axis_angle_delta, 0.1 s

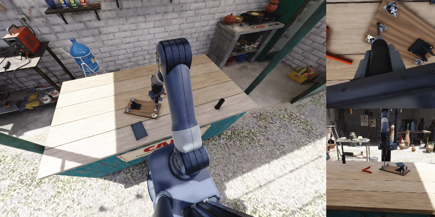R 551 13 931, 16 5 -99, -29 96 0, 33. Base. Camera 9 131 1604, 54 -18 -82, -31 -95 0

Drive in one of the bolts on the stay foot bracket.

position: -0.1 0.0 -0.2; rotation: 0.13 0.99 0.06 0.1; gripper: 0.0
